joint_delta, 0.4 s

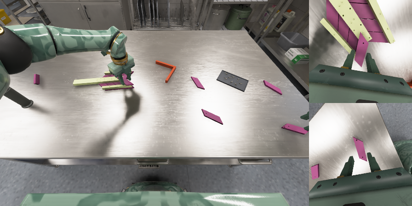R joints 66 96 -69 94 -113 88 84, 383 -593 60, 0 0 -100, -93 37 0, 40. L joints 107 17 -116 64 -100 81 68, 632 148 37, 3 2 -100, 73 -68 1, 34. Torso joints 219. Base. Head 0 56. Camera 191 0 480, 56 0 -83, 0 -100 0

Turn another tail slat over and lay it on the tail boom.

R486486484504504462526499 L520506502515502515499500
